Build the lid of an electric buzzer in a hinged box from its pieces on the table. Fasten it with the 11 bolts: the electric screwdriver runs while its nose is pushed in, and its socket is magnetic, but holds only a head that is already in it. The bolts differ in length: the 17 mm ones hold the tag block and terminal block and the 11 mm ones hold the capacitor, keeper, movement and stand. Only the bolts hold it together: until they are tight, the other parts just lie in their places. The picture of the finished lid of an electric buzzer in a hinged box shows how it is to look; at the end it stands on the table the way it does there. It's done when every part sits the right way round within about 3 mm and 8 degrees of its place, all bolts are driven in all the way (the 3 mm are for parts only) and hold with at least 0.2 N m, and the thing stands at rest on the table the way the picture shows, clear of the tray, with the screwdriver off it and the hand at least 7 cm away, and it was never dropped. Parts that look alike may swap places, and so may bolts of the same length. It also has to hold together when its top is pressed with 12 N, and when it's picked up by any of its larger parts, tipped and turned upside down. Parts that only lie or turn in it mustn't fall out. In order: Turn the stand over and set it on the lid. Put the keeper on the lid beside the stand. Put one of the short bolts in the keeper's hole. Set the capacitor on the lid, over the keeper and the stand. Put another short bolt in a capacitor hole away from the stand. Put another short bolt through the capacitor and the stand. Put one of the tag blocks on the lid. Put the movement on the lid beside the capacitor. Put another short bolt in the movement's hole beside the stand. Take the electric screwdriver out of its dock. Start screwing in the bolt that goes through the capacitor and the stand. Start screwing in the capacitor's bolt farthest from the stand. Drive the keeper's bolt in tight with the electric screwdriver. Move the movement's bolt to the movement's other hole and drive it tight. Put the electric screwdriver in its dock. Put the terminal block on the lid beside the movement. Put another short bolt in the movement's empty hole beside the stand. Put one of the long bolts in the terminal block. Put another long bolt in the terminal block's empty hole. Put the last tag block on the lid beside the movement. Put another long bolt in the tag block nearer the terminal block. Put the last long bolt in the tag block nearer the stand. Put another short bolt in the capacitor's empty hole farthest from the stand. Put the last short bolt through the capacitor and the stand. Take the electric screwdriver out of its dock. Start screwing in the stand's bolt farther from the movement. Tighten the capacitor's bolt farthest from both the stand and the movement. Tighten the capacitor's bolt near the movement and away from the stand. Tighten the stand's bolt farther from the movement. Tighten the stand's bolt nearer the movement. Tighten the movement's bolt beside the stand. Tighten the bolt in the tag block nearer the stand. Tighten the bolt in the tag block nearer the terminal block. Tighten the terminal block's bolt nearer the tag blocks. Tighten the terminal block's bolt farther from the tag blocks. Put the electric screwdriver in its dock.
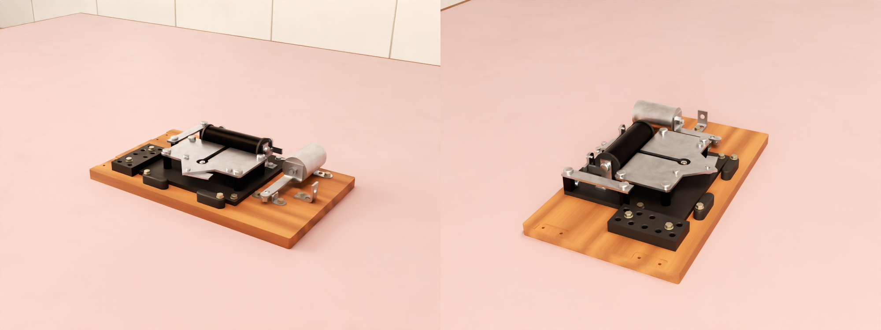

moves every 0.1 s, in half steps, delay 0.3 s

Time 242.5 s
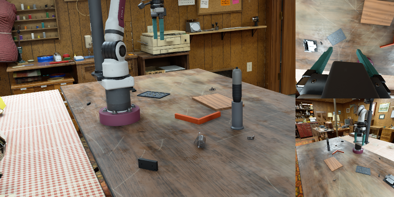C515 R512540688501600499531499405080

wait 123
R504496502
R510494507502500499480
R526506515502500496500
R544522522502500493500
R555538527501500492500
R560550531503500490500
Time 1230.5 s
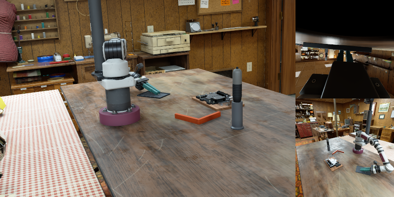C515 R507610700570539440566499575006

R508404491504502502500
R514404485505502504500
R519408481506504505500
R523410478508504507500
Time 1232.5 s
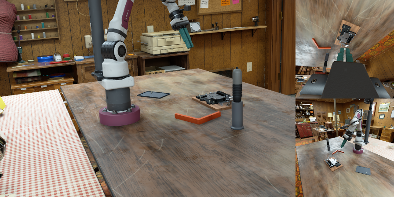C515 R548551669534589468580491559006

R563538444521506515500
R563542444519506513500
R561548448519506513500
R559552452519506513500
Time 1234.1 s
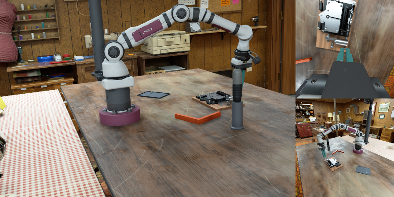C515 R594599627494598518591498541006

R500510500
hold
hold
hold
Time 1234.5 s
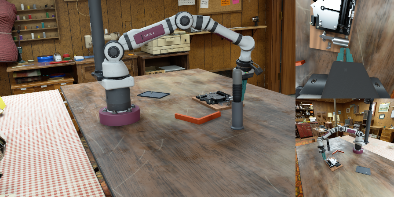C515 R595608626493598519591498541006

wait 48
R502502499
hold
R500502500
hold
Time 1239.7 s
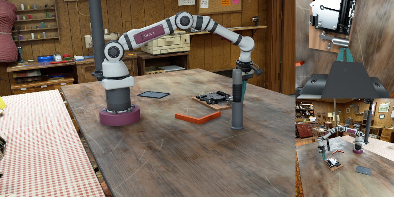C515 R595608627494598519591498541006

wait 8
R497502500
hold
hold
hold
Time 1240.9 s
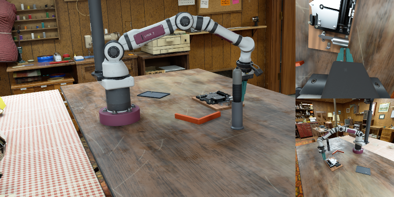C515 R595609626494598519591498541006

hold
hold
hold
hold
hold
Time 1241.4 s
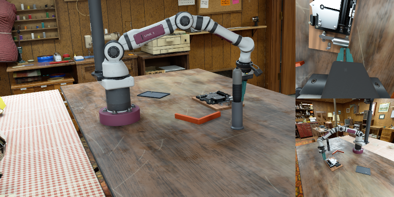C515 R595609626494598519591498541006

hold
hold
R501498502
R501494502
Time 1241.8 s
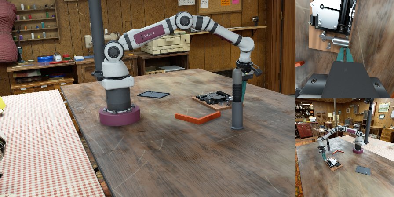C515 R595609626494598519591498541006

R502494499
R502496499
hold
hold
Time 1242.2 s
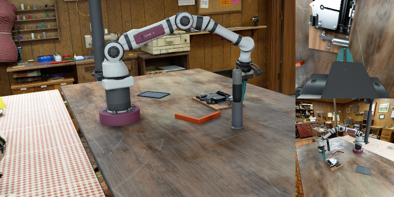C515 R595608627494598519591498541006

R500502500
R500504500
R500504500
R500504500
hold
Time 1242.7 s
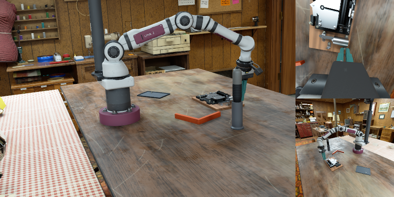C515 R595608626494598519591498541006

R500502500
hold
hold
hold
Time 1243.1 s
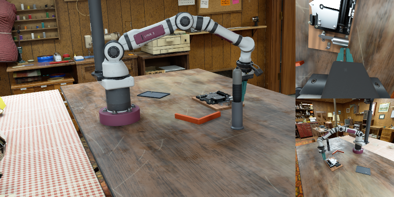C515 R595609626494598519591498541006

hold
hold
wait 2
R500502500
hold
